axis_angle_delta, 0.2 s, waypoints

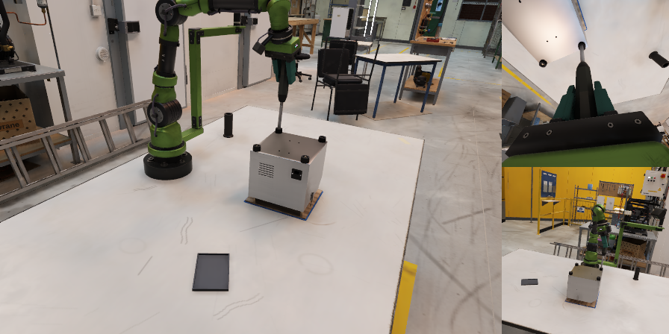R 365 143 356, 6 35 -94, -99 16 0, 33. Camera 752 -830 563, -40 80 -45, 88 47 5

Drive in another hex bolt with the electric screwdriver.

position: 0.0 0.0 -0.2; rotation: 0.49 0.86 -0.11 0.1; gripper: 0.0
